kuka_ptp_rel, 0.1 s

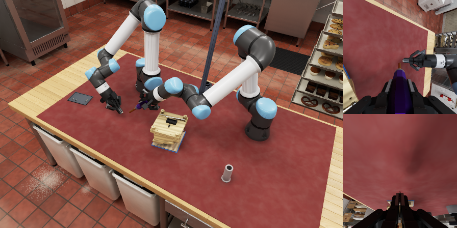R joints -36 -3 138 110 60 44, 419 -361 81, -1 62 -79, -100 -5 -2, 2. L joints 35 16 107 150 56 44, 421 -160 234, 0 -68 -73, 0 -73 68, 30. Camera 1221 484 1143, -62 -36 -70, -52 86 2

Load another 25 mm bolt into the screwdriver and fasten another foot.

R: PTP_REL {A1 0.85, A2 0.19, A3 0.22, A4 0.28, A5 -0.58, A6 1.38}
R: GRIP(0.0)
L: PTP_REL {A1 0.23, A2 1.09, A3 -0.06, A4 1.33, A5 -0.39, A6 0.66}
L: GRIP(20.3)
